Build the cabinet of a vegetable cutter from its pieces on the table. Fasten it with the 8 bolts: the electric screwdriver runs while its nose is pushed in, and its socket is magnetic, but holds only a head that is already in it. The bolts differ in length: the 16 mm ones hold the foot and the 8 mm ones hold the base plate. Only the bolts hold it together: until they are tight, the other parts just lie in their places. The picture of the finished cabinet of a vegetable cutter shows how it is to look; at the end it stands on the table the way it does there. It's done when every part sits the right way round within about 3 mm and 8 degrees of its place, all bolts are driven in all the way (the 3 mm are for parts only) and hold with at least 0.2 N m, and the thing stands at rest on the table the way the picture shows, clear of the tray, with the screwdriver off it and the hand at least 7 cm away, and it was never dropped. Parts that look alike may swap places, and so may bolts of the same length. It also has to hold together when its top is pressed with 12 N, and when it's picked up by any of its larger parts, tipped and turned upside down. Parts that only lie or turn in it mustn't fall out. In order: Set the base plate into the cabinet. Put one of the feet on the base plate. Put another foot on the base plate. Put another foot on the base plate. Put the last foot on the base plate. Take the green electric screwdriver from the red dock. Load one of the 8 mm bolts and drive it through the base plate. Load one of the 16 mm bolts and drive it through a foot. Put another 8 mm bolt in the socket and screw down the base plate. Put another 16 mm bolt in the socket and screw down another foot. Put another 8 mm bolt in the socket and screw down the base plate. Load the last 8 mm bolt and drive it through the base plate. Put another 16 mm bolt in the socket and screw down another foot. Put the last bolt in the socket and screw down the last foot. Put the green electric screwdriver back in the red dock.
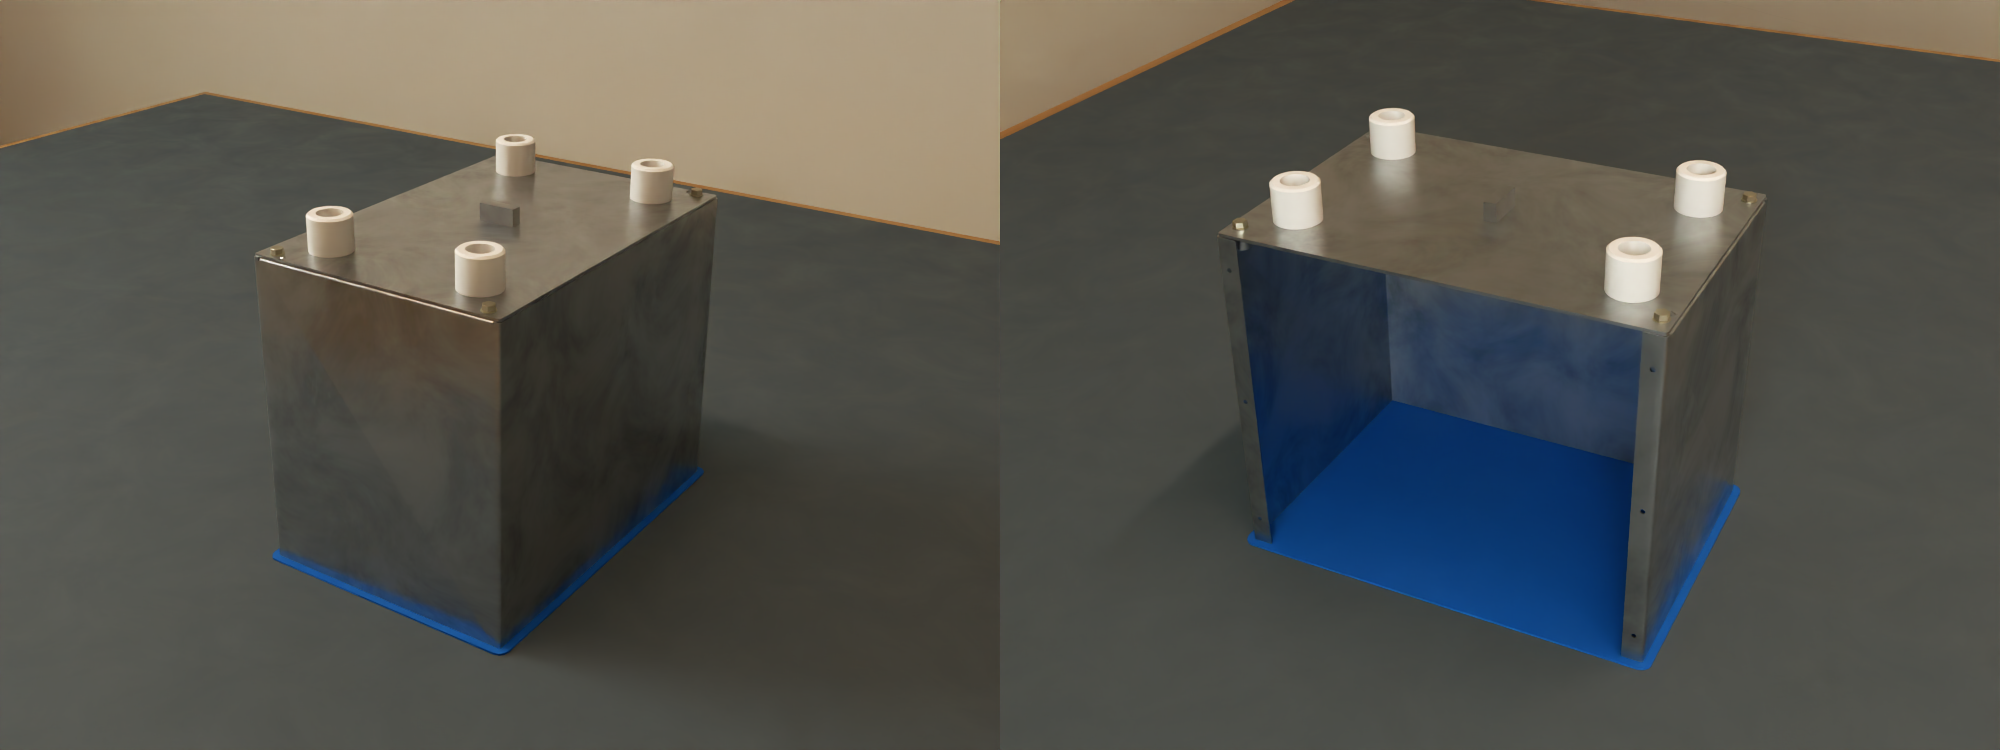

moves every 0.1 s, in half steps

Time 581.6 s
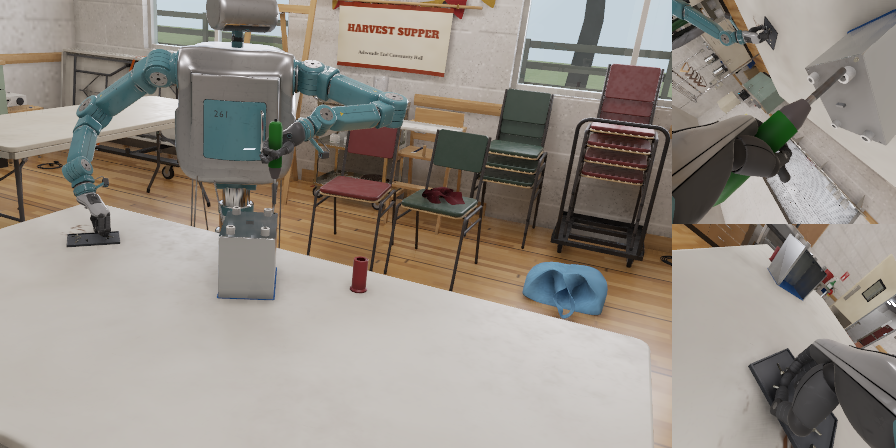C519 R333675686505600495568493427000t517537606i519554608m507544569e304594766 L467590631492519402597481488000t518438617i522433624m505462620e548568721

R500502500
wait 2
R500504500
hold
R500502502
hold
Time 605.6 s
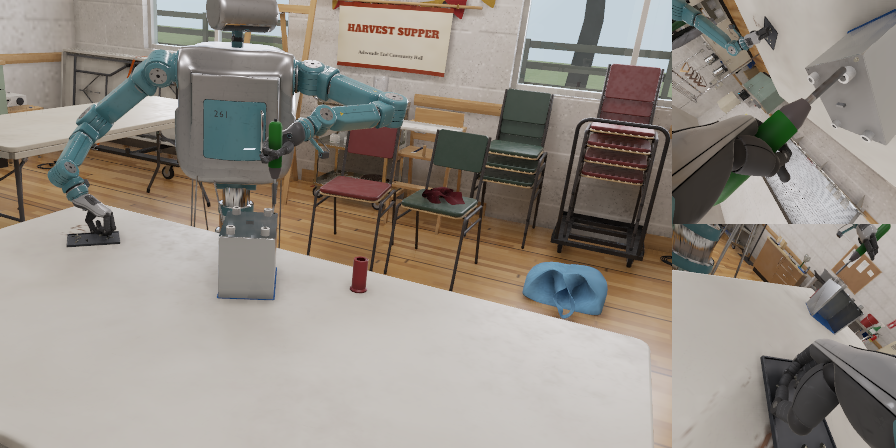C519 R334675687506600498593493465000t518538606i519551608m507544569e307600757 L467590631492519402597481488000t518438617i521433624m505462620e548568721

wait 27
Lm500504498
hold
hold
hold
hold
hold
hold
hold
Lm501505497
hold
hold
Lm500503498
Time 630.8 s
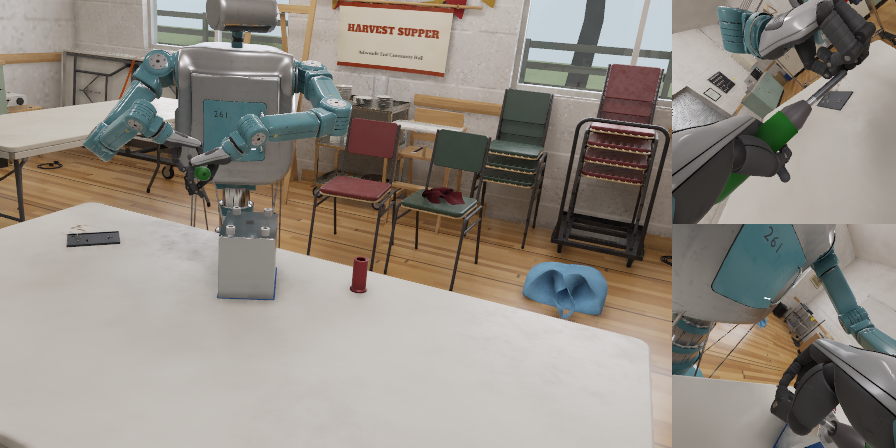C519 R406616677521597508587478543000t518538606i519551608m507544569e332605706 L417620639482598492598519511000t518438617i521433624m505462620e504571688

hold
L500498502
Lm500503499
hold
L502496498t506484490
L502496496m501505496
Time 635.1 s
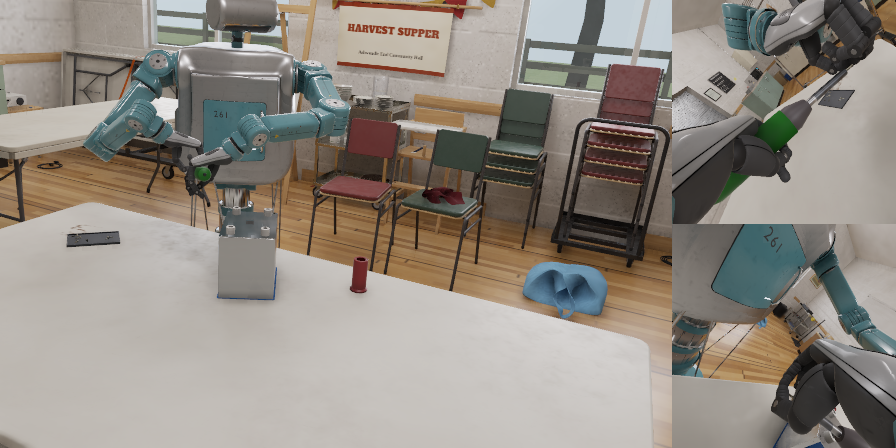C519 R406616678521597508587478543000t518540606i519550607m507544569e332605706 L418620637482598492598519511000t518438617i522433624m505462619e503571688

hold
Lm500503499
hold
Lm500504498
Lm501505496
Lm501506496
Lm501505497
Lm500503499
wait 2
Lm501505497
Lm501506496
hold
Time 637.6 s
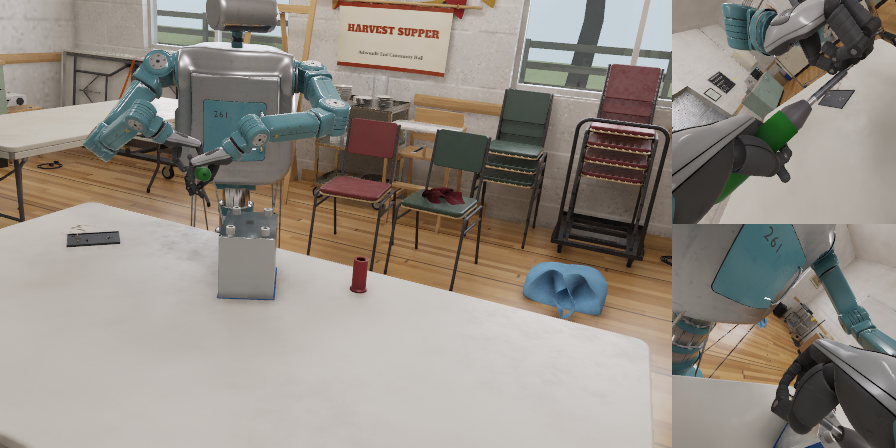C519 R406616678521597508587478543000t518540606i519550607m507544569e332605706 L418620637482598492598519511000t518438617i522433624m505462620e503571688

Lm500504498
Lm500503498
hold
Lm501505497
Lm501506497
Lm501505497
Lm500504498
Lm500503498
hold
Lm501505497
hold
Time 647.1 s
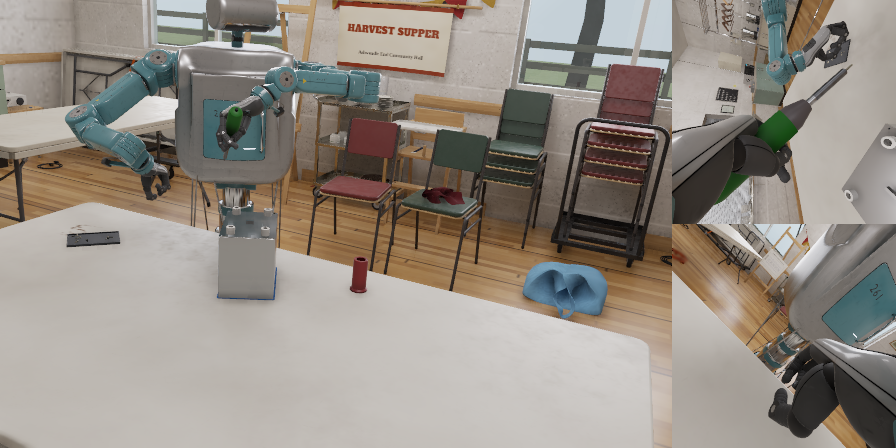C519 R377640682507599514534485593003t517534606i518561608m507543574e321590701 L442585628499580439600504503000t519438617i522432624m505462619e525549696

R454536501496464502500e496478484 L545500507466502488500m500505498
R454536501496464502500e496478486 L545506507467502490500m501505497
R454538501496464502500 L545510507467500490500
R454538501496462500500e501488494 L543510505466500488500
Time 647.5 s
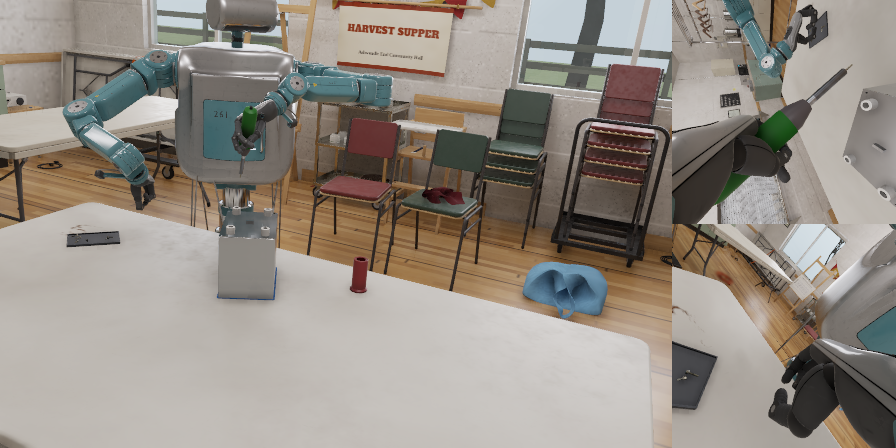C519 R367649682502599513509487599003t517534606i518561608m507543574e320587699 L452585628504561421600496502000t519438617i522432624m505462619e535552703

R456538503496462500500 L543512505466502488500m500503499
R454538501496464500500e498494496 L543510505464502488500
R456540503496464500500 L545504505464500488500
R454538501496464500500 L545494503464500488500m501505497
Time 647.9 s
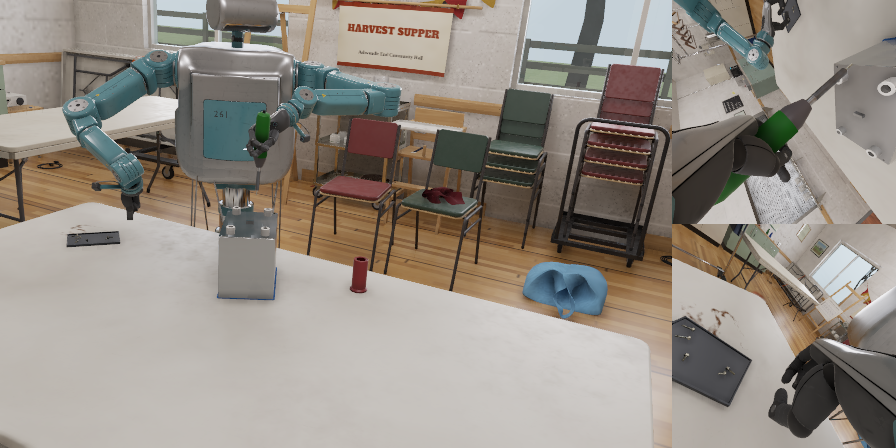C519 R357657682500599510481490598003t517534606i518561608m507543574e320585698 L461586629508537408599488504000t519438617i522432624m505462620e542560710

R454538503496464500500 L539496504471502489500m501506496
R454538503496464500500 L528514503479502492500t504484490m501505496
R456536503496464500500 L516518502487500495500m500504498
R460532502496468500500 L506512501m500503499
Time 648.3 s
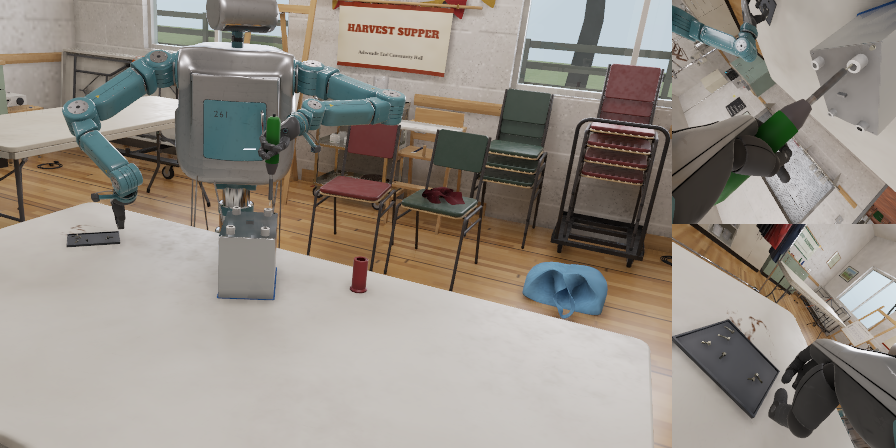C519 R347665682497600507456492589003t517534606i518561608m507543574e319586700 L468587629509520402598483505000t519438617i522432624m505463619e546566717

R470524501498478500500
R486512502498490500500 Lm501505497
hold
hold
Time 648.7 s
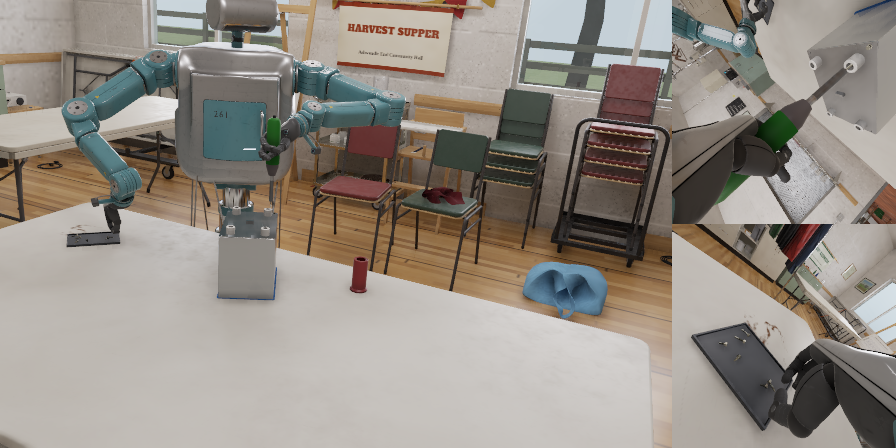C519 R343668682497600506447493585003t517534606i518561608m507543574e318587701 L468588629509520402598483506000t519438617i522432624m505462620e546567717

R500500500500500500500 Lm500504497
Lm500503498
hold
Lm501505497
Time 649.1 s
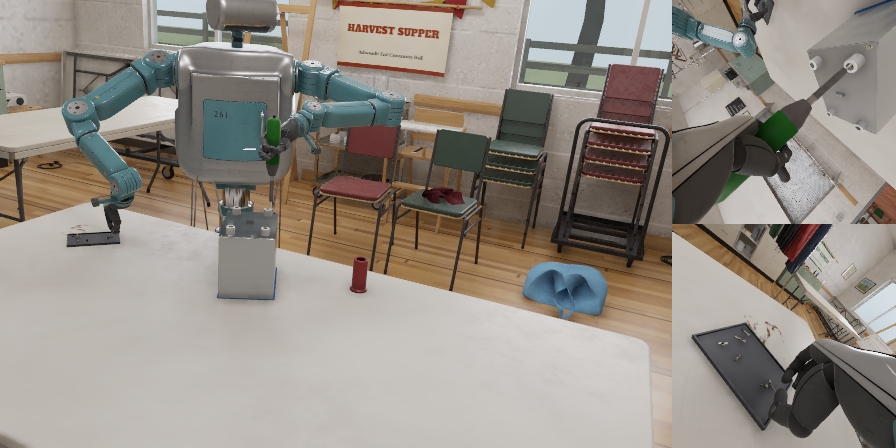C519 R343669682497600506447493584003t517534606i518561608m507543574e318587701 L468588629509520402598483506000t519438617i522432624m505462620e546567717

hold
hold
Lm500503498
Lm500503499
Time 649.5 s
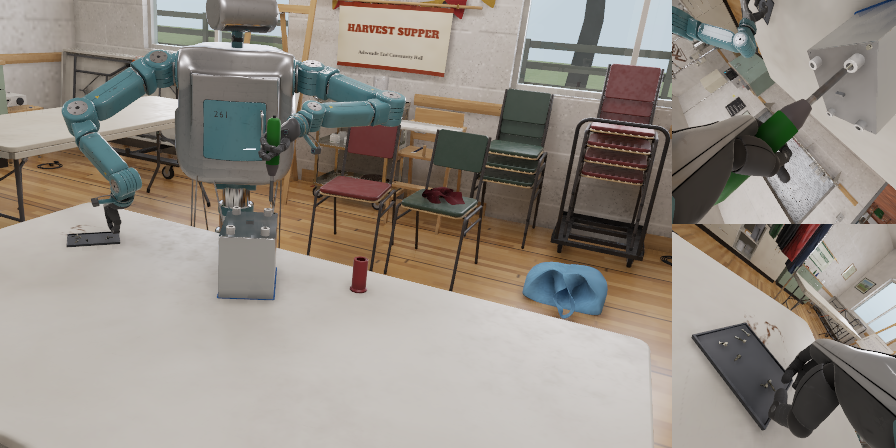C519 R343669682497600506447493585003t517534606i518561608m507543574e318587701 L468588629509520402598483506000t518438617i522432624m505462619e546567717

hold
Lm500504497
Lm501506496
hold
Lm500504498
Lm500503499
hold
Lm500504497
Lm501505496
hold
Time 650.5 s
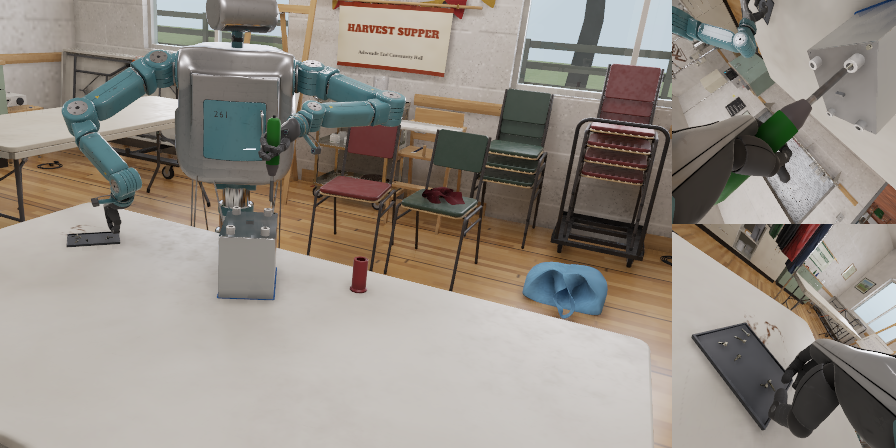C519 R343669682497600506447493585003t517534606i518561608m507543574e318587701 L468588629509520402598483506000t519438617i522432624m505463619e546567717

Lm500504498
Lm500502500
hold
Lm500504498
Lm501505497
hold
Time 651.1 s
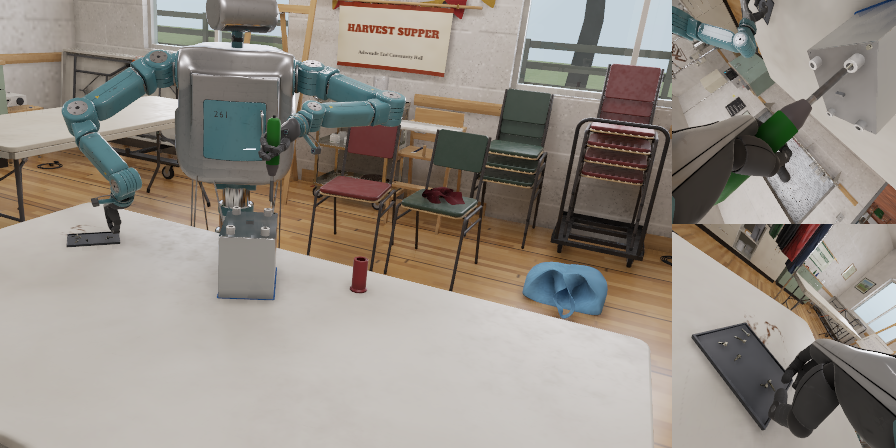C519 R343669682497600506447493585003t517534606i518561608m507543574e318587701 L468588629509520402598483506000t518438617i522432624m505462620e546567717

hold
Lm500503498
hold
hold
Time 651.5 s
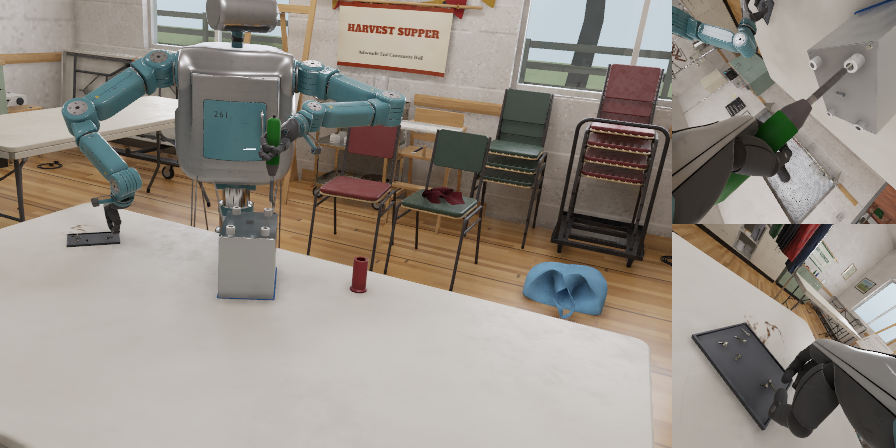C519 R343669682497600506447493585003t517534606i518561608m507543574e318587701 L468588629509520402598483506000t518438617i522432624m505462620e546567717

Lm501505497
hold
hold
Lm500503498
Lm500503499
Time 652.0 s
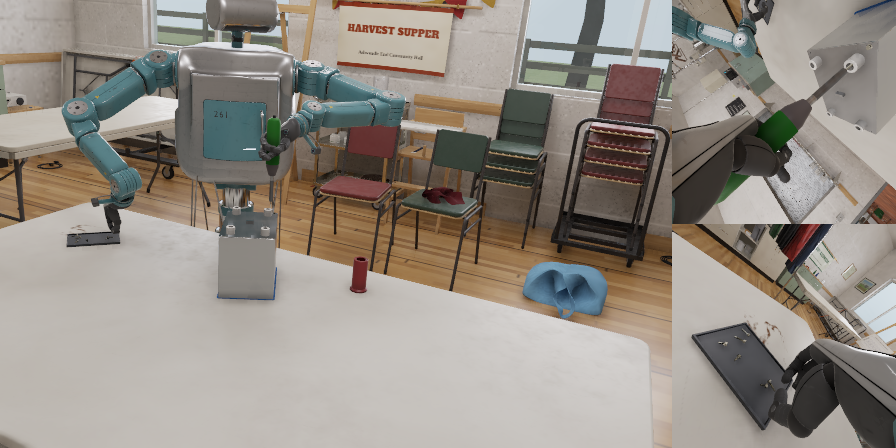C519 R343669682497600506447493585003t517534606i518561608m507543574e318587701 L468588629509520402598483506000t518438617i522432624m505462619e546567717

L498498500
L493500495m500505497
L491504491
L491508493500500500500
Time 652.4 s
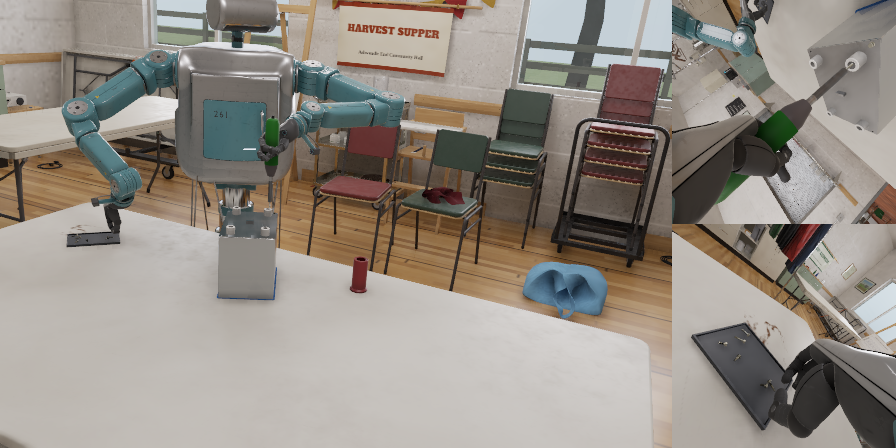C519 R343668682497600506447493585003t517534606i518561608m507543574e318587701 L467588628509520402598483506000t519438617i522432624m505462620e545567716

L494510497
L498510498
L500508500
hold
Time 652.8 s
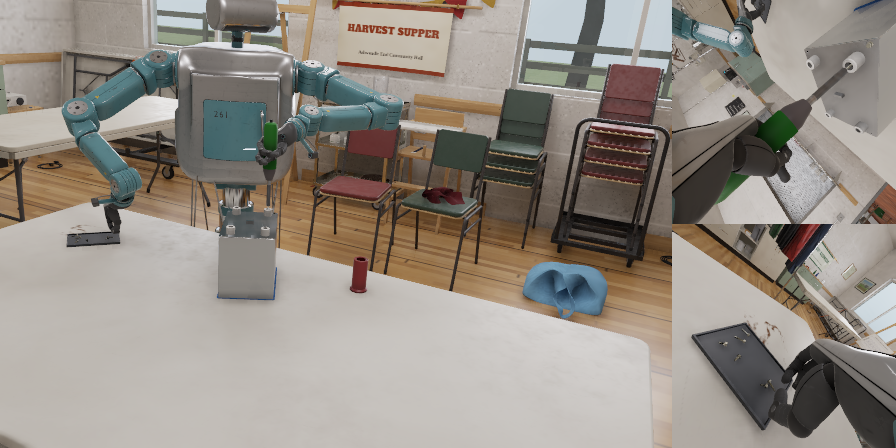C519 R343669682497600506447493585003t517534606i518561608m507543574e318587701 L466590627509519402598483506000t519438617i522432624m505462620e544569715

hold
hold
hold
hold
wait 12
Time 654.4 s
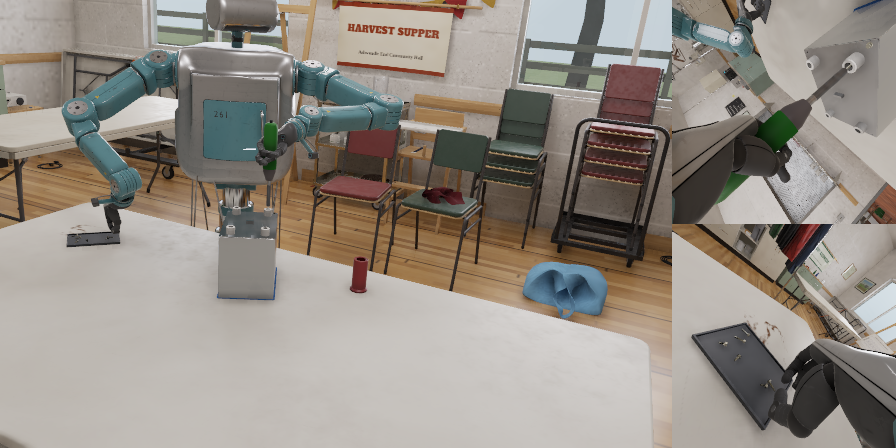C519 R343669682497600506447493585003t517534606i518561608m507543574e318587701 L466590627509519402598483506000t519438617i522432624m505462620e544569715

hold
hold
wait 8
L498500500
hold
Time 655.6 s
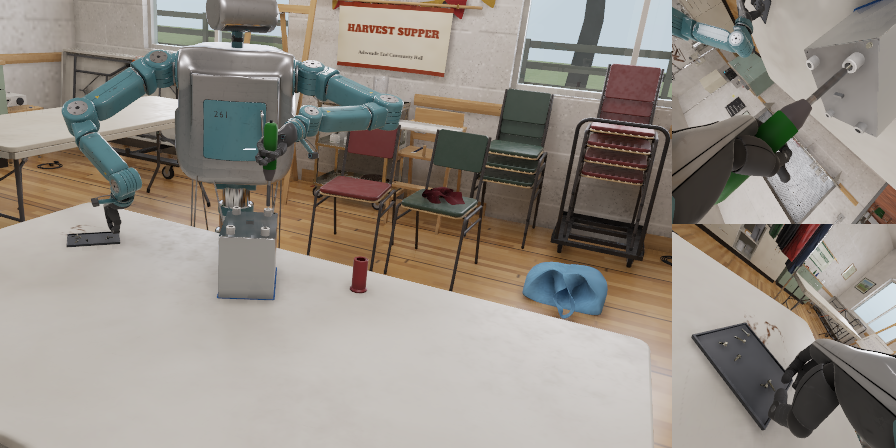C519 R343668682497600506447493585003t517534606i518561608m507543574e318587701 L466590627509519402598483506000t519438617i522432624m505462620e544569715

L500500502
hold
L500500500
hold
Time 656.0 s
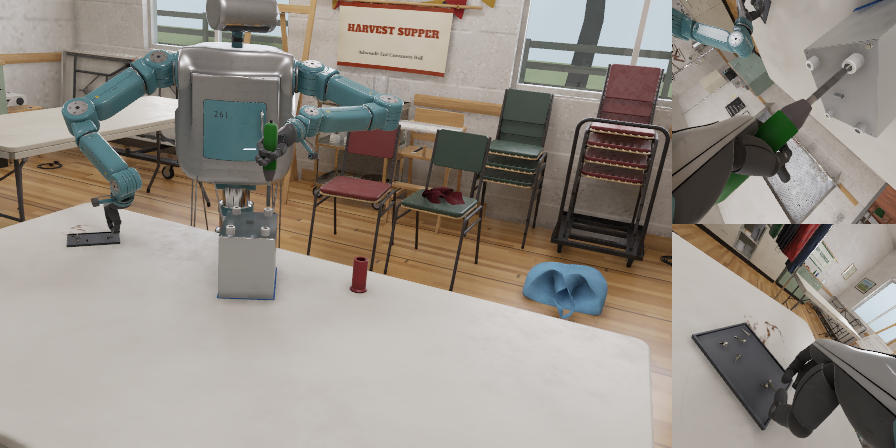C519 R343668682497600506447493585003t517534606i518561608m507543574e318587701 L466591627509519402598483506000t519438617i522432624m505462620e544569715

hold
L500498502
L500500502
L500500502
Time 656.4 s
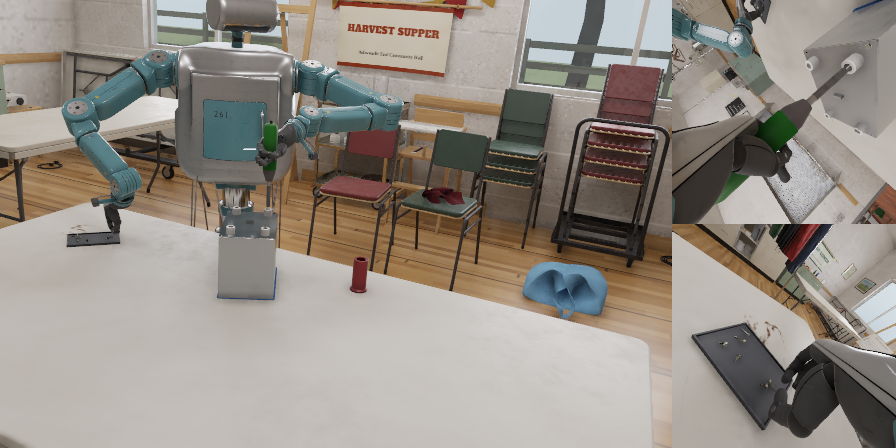C519 R343668682497600506447493585003t517534606i518561608m507543574e318587701 L466591627509519402598483506000t519438617i522432624m505462620e544569715

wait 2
L498500500
hold
L500500500
hold
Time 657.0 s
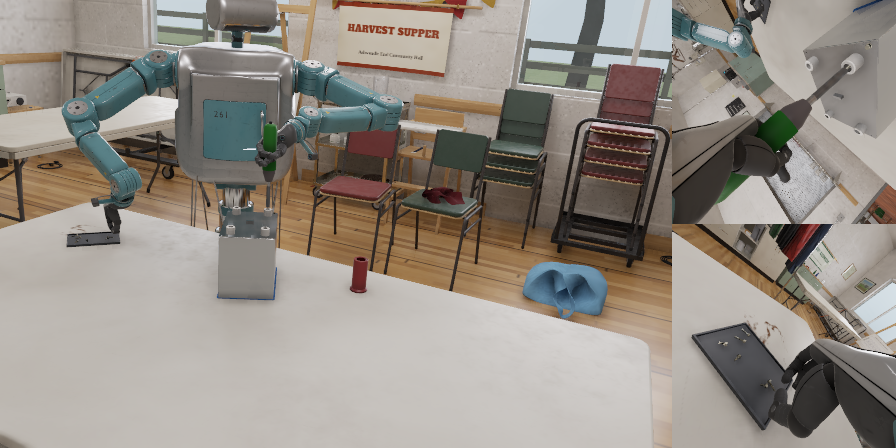C519 R343669682497600506447493585003t517534606i518561608m507543574e318587701 L466591627509519402598483506000t519438617i522432624m505462620e544570715

L502500502
hold
hold
L498498502
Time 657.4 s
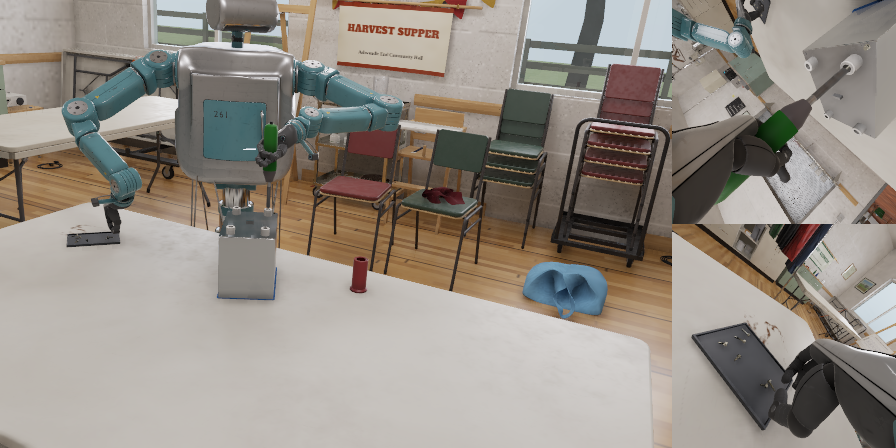C519 R343669682497600506447493585003t517534606i518561608m507543574e318587701 L466591627509519402598483506000t519438617i522432624m505462620e544570716

hold
L498500500
L500500498
hold
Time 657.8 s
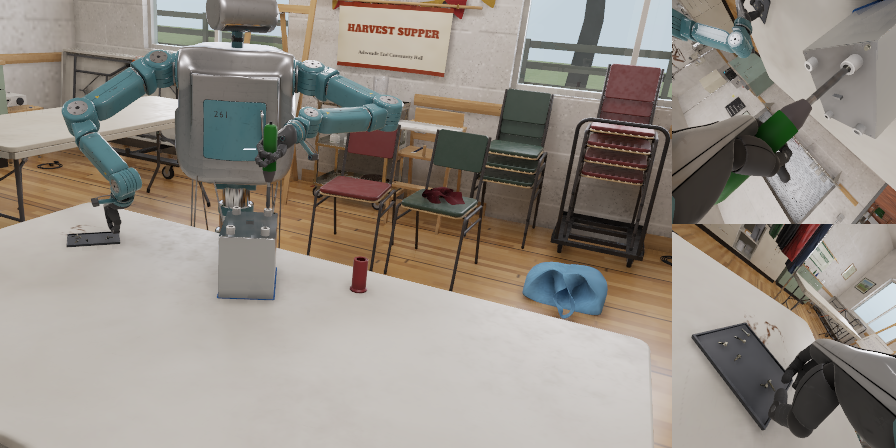C519 R343669682497600506447493585003t517534606i518561608m507543574e318587701 L466591627509519402598483506000t519438617i522432624m505462620e544570715

hold
hold
hold
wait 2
Le491548513
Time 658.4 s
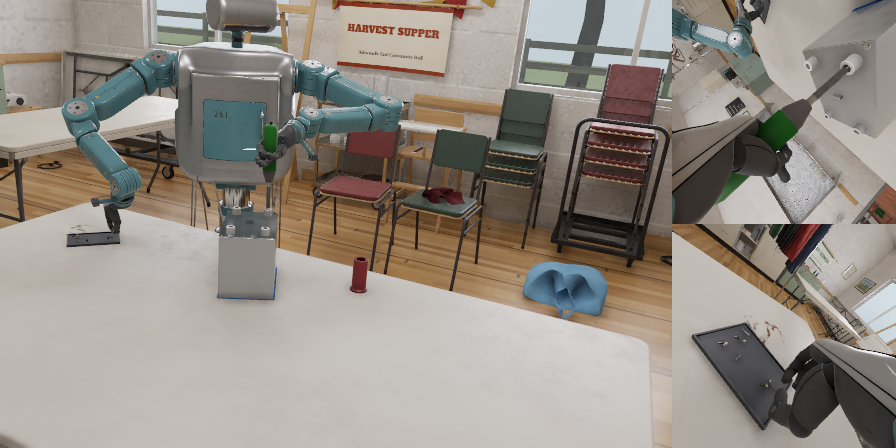C519 R343669682497600506447493585003t517534606i518561608m507543574e318587701 L466591627509519402598483506000t519438617i522432624m505462620e544570715

hold
hold
hold
hold
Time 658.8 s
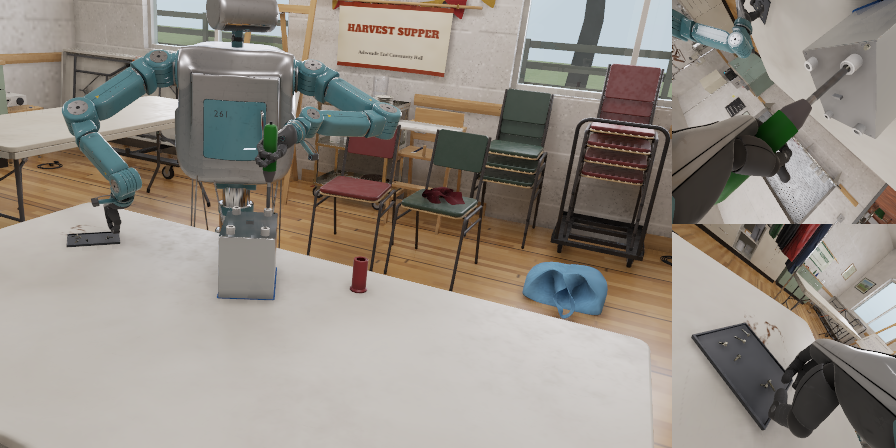C519 R343669682497600506447493585003t517534606i518561608m507543574e318587701 L466591627509519402598483506000t519438617i522432624m505462620e543576717

hold
hold
hold
hold
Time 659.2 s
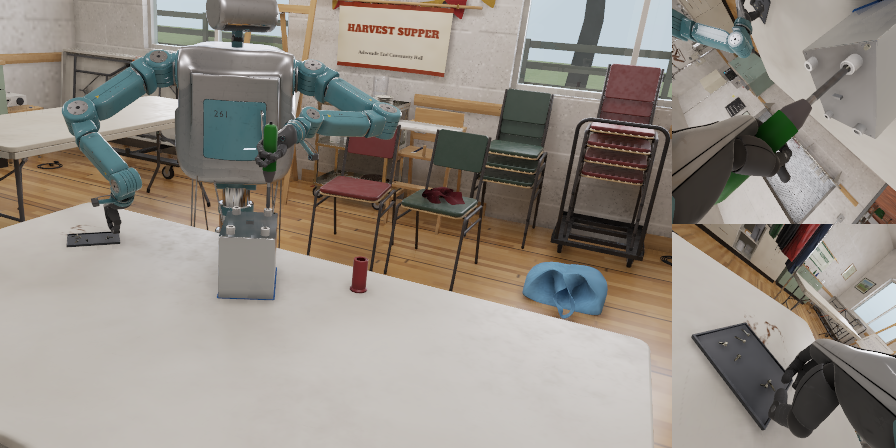C519 R343669682497600506447493585003t517534606i518561608m507543574e318587701 L466591627509519402598483506000t519438617i522432624m505462620e543576717

hold
hold
hold
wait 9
L500496502
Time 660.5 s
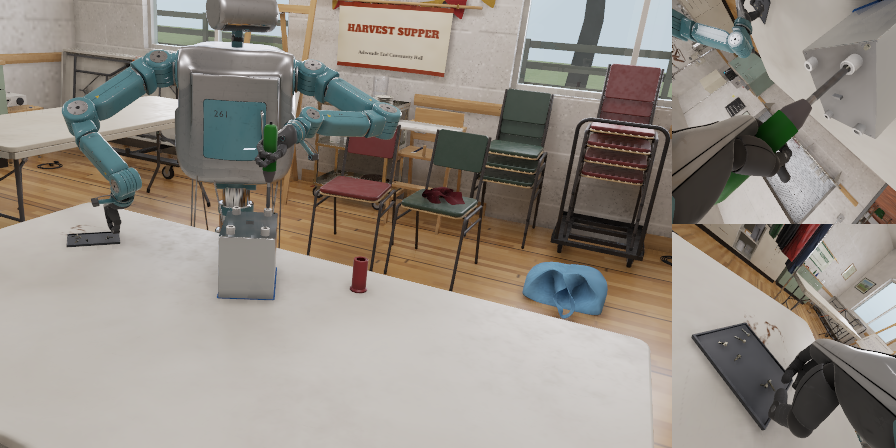C519 R343669682497600506447493585003t517534606i518561608m507543574e318587701 L466591627509519402598483506000t519438617i522432624m505462620e543576717

L500494502
hold
L498500500
L500502500m500504498
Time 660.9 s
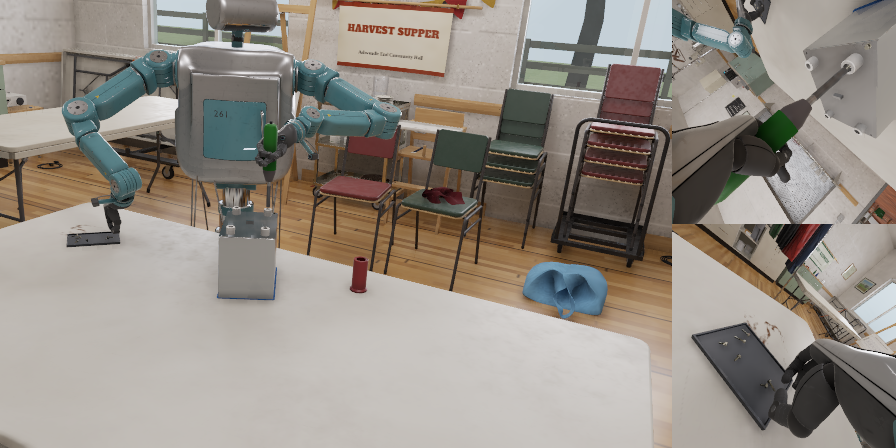C519 R343668682497600506447493585003t517534606i518561608m507543574e318587701 L466591627509519402598483506000t519438617i522432624m505462620e543576717

L500504500
hold
L500498502
L500498502
